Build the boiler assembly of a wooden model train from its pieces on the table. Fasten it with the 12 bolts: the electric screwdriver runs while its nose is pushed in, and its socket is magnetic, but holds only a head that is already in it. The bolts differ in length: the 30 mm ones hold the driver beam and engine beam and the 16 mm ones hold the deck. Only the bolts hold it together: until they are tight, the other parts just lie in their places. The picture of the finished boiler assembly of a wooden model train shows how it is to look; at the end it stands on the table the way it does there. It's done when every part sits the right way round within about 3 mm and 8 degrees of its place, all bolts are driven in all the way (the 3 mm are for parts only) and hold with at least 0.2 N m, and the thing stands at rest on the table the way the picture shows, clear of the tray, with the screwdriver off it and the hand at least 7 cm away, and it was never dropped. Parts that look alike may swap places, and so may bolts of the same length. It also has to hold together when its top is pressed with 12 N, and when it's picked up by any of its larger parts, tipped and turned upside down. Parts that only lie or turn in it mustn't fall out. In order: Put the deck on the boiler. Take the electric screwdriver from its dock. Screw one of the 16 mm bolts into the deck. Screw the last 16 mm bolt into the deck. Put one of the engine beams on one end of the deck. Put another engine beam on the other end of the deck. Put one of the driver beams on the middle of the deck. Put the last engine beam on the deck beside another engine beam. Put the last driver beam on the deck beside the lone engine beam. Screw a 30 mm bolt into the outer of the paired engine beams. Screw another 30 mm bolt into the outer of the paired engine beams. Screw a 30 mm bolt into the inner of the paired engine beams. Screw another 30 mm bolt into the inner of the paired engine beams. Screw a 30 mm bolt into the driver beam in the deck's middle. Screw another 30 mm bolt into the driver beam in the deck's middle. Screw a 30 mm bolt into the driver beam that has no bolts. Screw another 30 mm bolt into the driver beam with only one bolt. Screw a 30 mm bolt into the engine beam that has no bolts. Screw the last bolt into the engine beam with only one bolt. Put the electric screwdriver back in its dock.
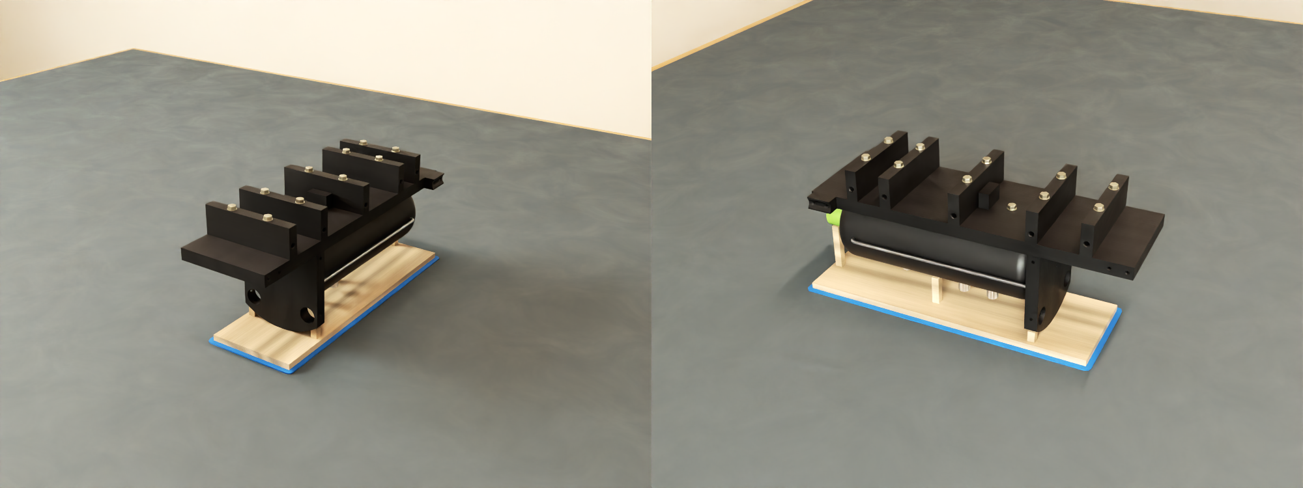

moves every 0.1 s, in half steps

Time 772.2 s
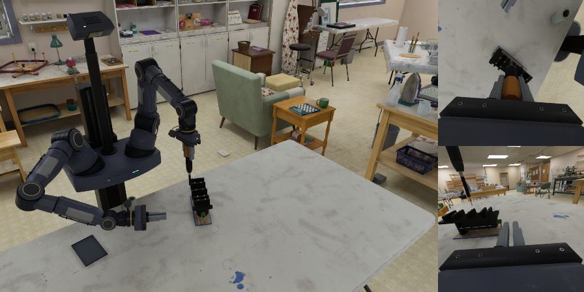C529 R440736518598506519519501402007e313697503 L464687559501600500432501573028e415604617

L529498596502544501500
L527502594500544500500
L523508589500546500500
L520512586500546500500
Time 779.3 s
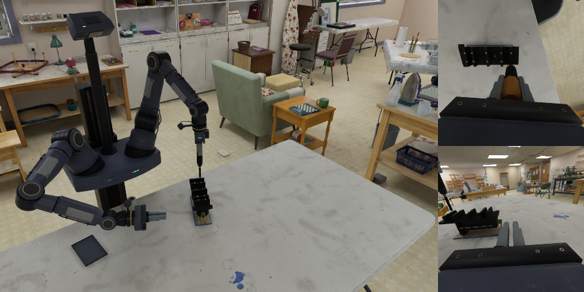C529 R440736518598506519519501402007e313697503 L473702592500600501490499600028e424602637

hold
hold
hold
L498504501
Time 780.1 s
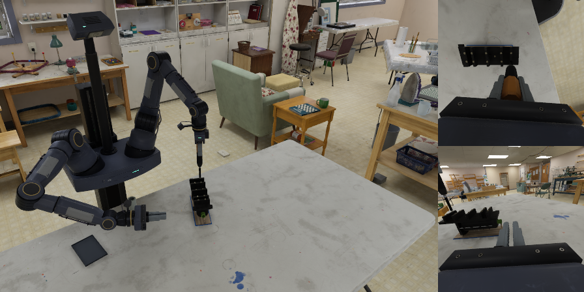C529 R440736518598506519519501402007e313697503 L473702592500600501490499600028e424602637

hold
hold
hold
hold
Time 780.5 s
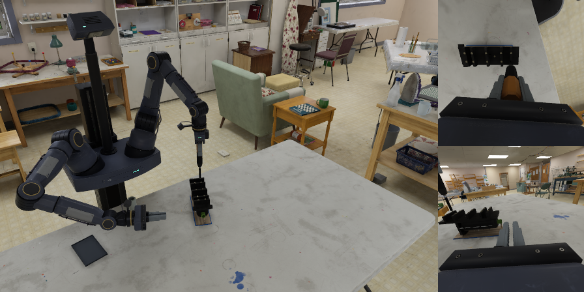C529 R440736518598506519519501402007e313697503 L473702592500600501490499600028e424602637

hold
hold
hold
hold
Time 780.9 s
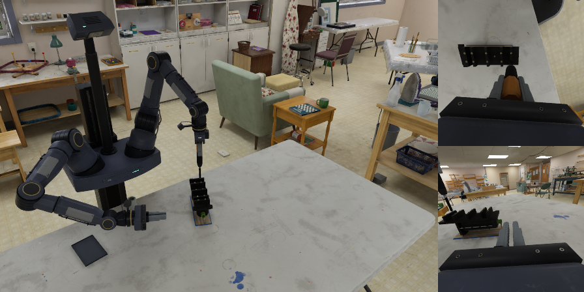C529 R440736518598506519519501402007e313697503 L473702592500600501490499600028e424602637

L499506502
hold
hold
hold
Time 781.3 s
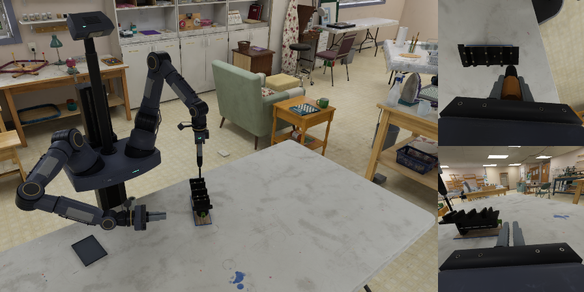C529 R440736518598506519519501402007e313697503 L473702592500600501490499600028e424602637

L499506502
hold
hold
L498506501
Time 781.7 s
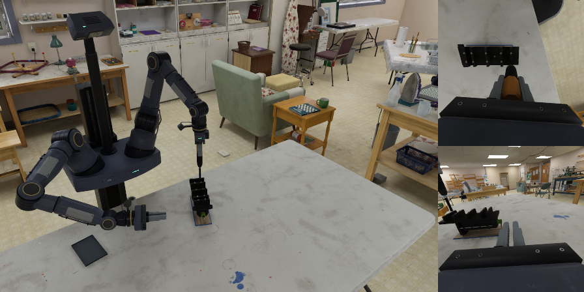C529 R440736518598506519519501402007e313697503 L473702592500600501490499600028e425602637

hold
L499506502
hold
hold
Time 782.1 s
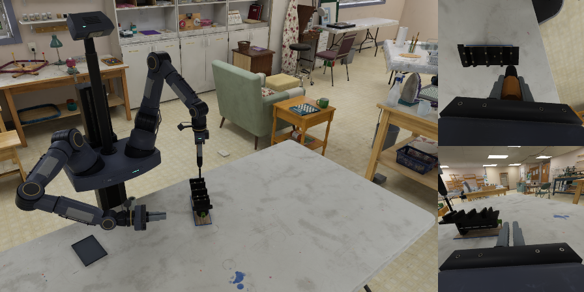C529 R440736518598506519519501402007e313697503 L473703592500600501490499600028e425602637

hold
hold
L499506502
hold
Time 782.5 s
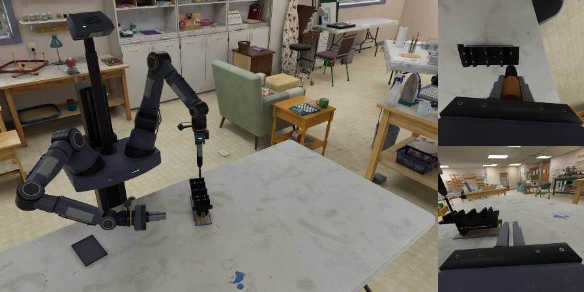C529 R440735518598506519519501402007e313697503 L473703592500600501490499600028e425602637

hold
L499506502
hold
hold
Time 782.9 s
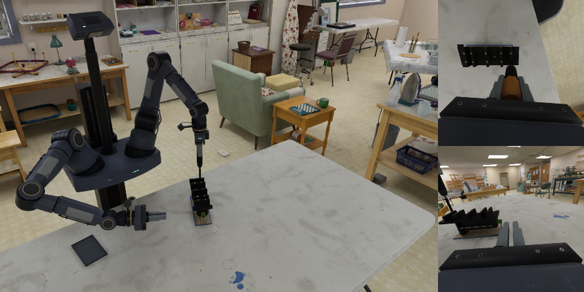C529 R440736518598506519519501402007e313697503 L473703592500600501490499600028e425602637

hold
L499506502
hold
hold
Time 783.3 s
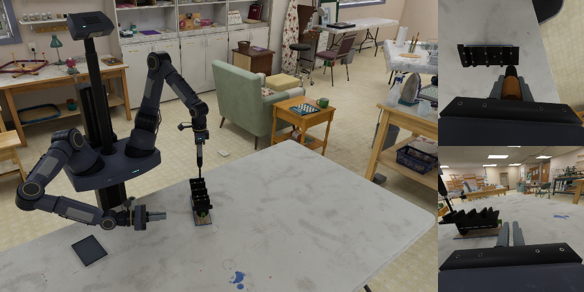C529 R440735518598506519519501402007e313697503 L473703592500600501490499600028e425602637

L497506503
hold
L499506502
L499506502
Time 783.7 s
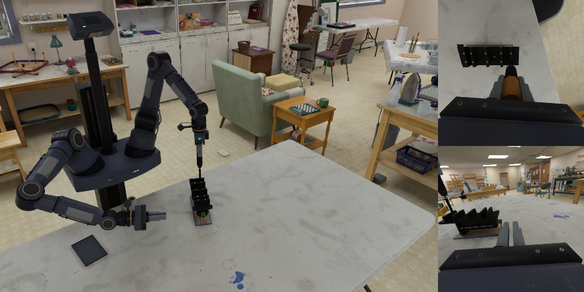C529 R440735518598506519519501402007e313697503 L473703592500600501490499600028e425602637

hold
hold
hold
hold
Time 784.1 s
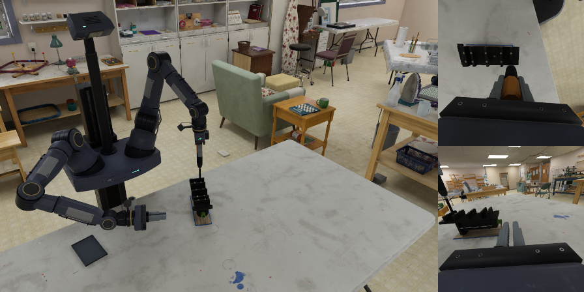C529 R440735518598506519519501402007e313697503 L473703592500600501489499599028e425602637

hold
hold
hold
hold
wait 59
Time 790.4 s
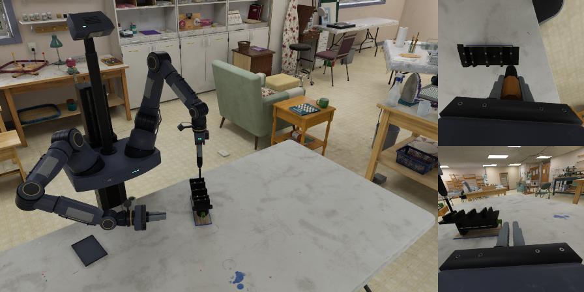C529 R440735518598506519519501402007e313697503 L473703592500600501490499600028e425602637

hold
hold
hold
hold
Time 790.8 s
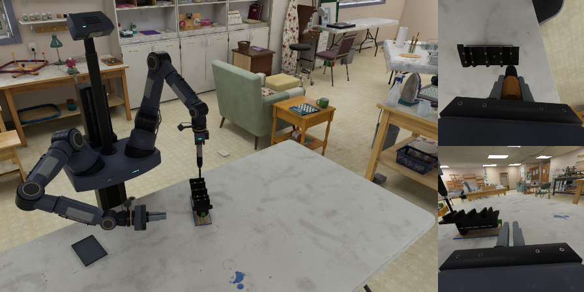C529 R440735518598506519519501402007e313697503 L473703592500600501490499600028e425602637

hold
hold
hold
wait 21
R500500500500500500503
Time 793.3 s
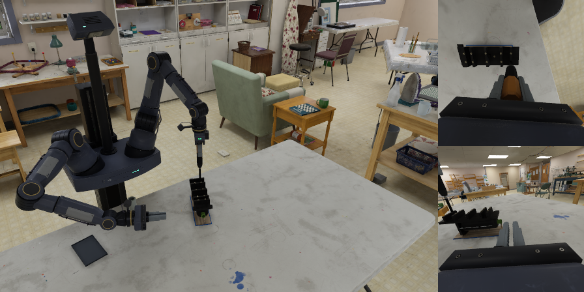C529 R440735518598506519519501402007e313697503 L473703592500600501490499600028e425602637

R493498498496500501500 L499502502
R482492497491500505508 L497494503
R464486491482498511500 L489484499
R447480488471494516514 L480476495
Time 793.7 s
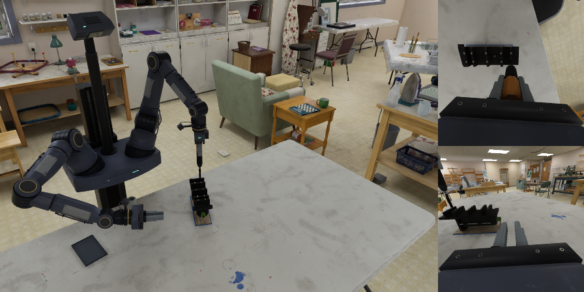C529 R436734517598512519519494402015e309691502 L473702592501600501490499600028e424602638

R431474482462492521500 L460468484e484494517
R417468480457490525507 L443466477
R410466478456488527500 L423472470
R412468481456486529507 L414482468
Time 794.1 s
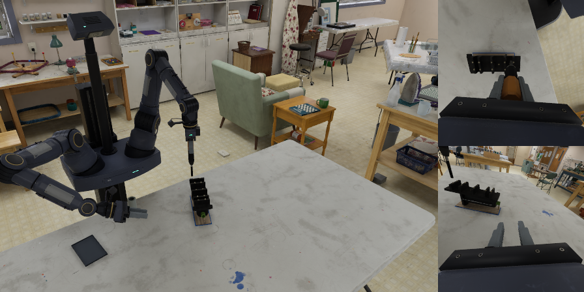C529 R421729513593531518528472408029e302662506 L463696588500600501490499600028e420600644

R413468479456482529500 L411488465
R413466479460480528507 L411492465
R413466479461478530500 L407496464
R411468480463474529507 L405498465
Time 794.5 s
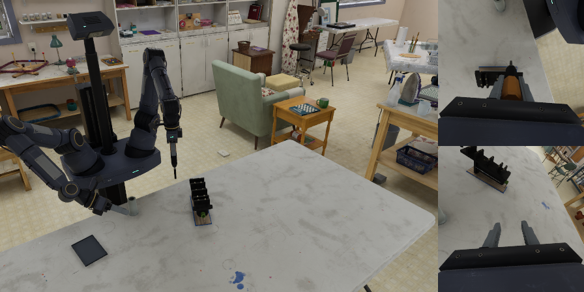C529 R400721507580559515550451429043e302631521 L441694578501600501490499600028e417599644

R411468480465472529500 L407500464
R410470478465470531507 L406500462
R408468476466468533500 L406502460
R408470476469468532500 L407504460e453498457
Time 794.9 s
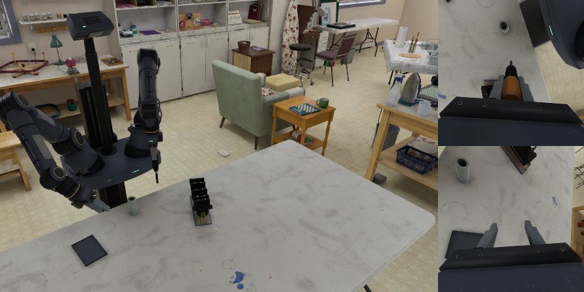C529 R380714502561578512574449456057e303616537 L420695570501600501490499600028e410599638

R406468477471466531500 L405508458
R404466477474464532500 L406512462
R406462477476462534500 L418514467
R408460476478460533506 L430516474
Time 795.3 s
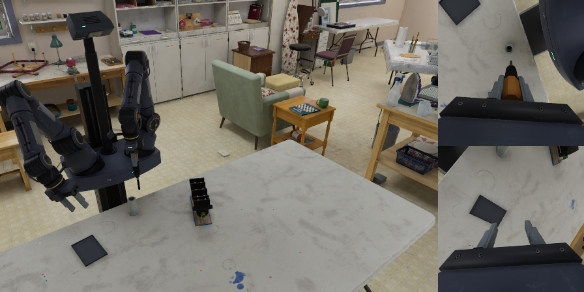C529 R359706496538592508592463488057e301609547 L400698561501600501490499600028e399599628

R410462478482460532500 L451514481
R410462476485460535500 L468512488
R417464478486462533500 L486506496
R421464477488464530506
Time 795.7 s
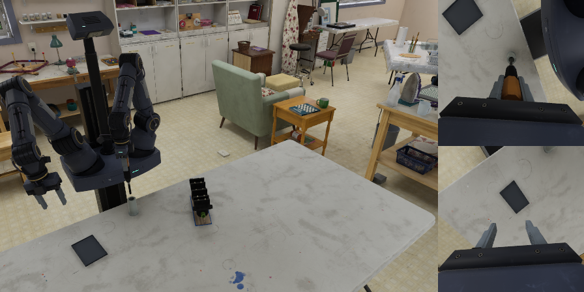C529 R342699491517599504597483516061e300607552 L392701558501600501490499600028e394601624

R437472483493472525497
R458484491497482518500
R479492498498490509500
R492496500
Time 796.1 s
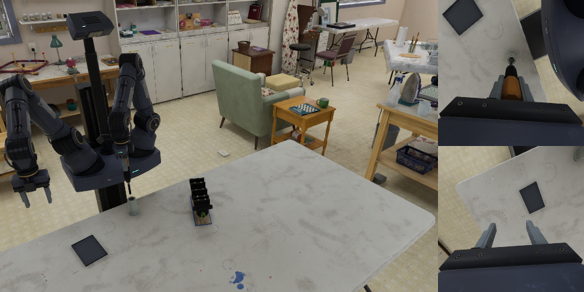C529 R330694487501600500594499535060e300607554 L392701557500600501490499600028e394601624

hold
hold
hold
R501498504
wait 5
L499500504
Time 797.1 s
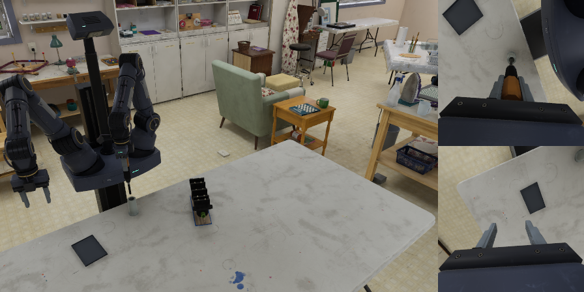C529 R329694487500600500594500535060e300607554 L392701557501600501490499600028e394601624

L499504504
L501512504
L501522504
L501534504
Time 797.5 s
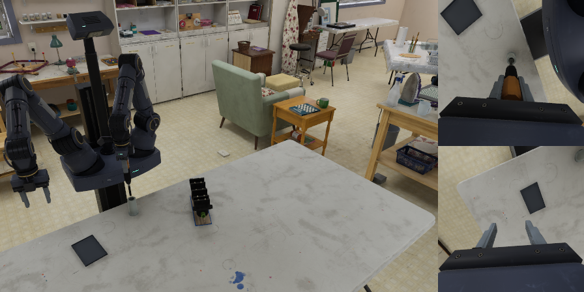C529 R329694487500600500594500535060e300607554 L392705558500600501490499600028e394601622

L501542504
L501546504
L499548504
L501548504
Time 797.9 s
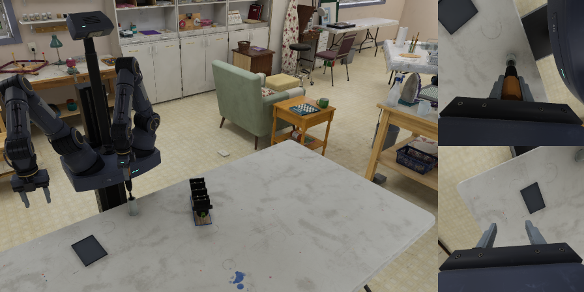C529 R329694487500600500594500535060e300607554 L392715558500600501490499600028e392604616

L501546504
L501538502
L501532502
L501522502
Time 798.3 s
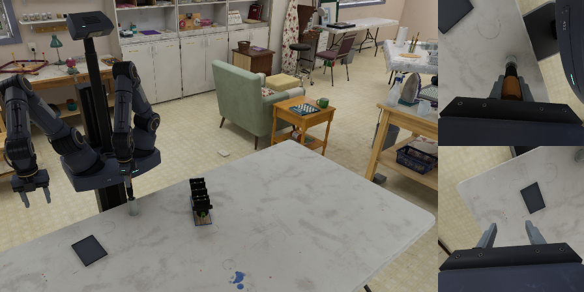C529 R329694487500600500594500535060e300607554 L392725558500600501490499600028e390607609

L501516502
L501512502
L501508504
L501504504
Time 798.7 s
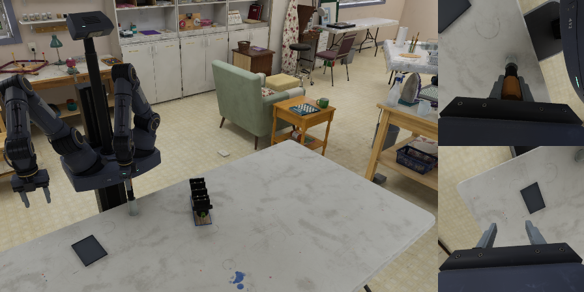C529 R329694487500600500594500535060e300607554 L392728558500600501490499600028e390608606

L501502502
hold
L499500502
hold
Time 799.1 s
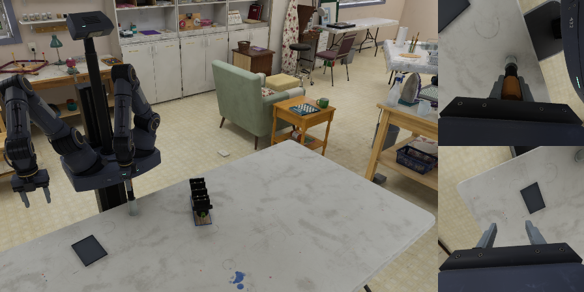C529 R329694487500600500594500535060e300607554 L393729558501600501490499600028e390608606

hold
hold
hold
L500498500499500502527
hold
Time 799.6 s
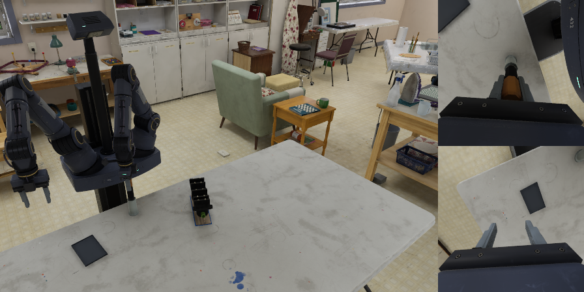C529 R329694487500600500594500535060e300607554 L393729558501600501490499600028e390608605

L498496501
hold
hold
hold
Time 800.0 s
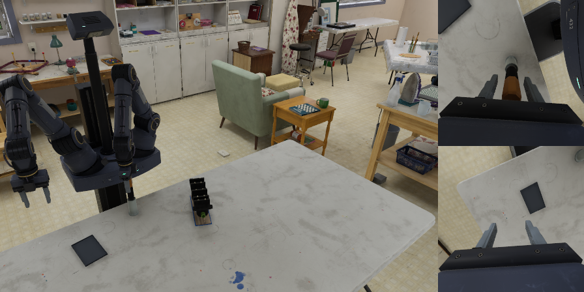C529 R329694487500600500594500535060e299607554 L392729558500600501490499600055e390608606

L501496504
L501490504
L501476504
L501460504
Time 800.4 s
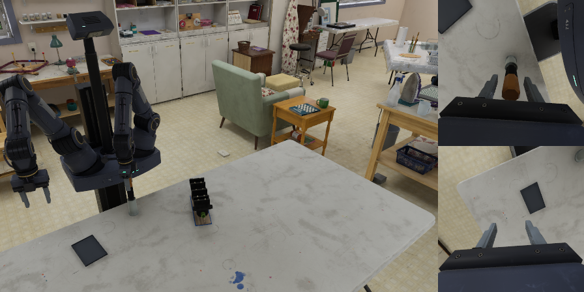C529 R329694487500600500594500535060e300607554 L392725558500600501490499600055e390607608

L501446502
L502442501
L501440502
L501444502
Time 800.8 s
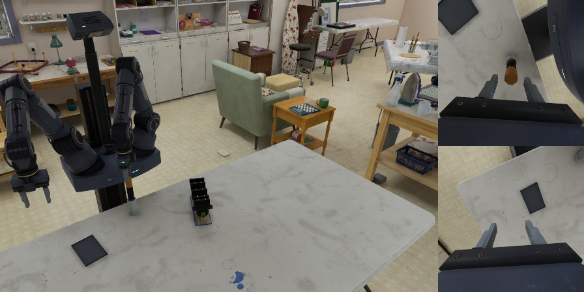C529 R329694487500600500594500535060e300607554 L392712558500600500490500600055e393603617

L501456504
L501470502
L501484502
hold
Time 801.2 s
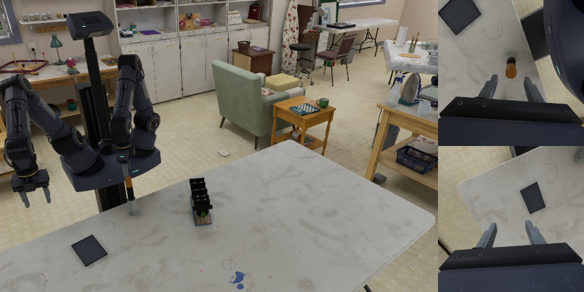C529 R329694487500600500594500535060e300607554 L393707558500600501490499600055e394602621

L501498504
hold
hold
hold
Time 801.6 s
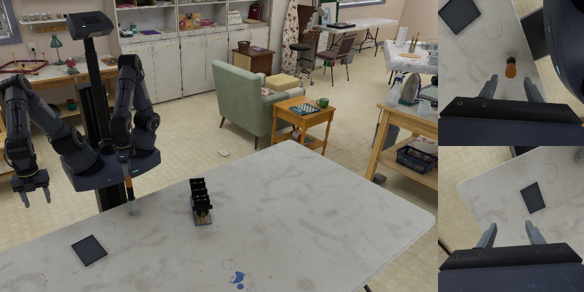C529 R329694487500600500594500535060e300607554 L393707558500600501490499600055e394601621

hold
hold
hold
hold
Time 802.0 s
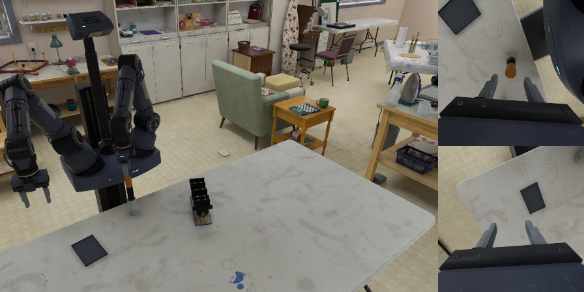C529 R329694487500600500594500535060e300607554 L393707558500600501490499600055e394601621

done
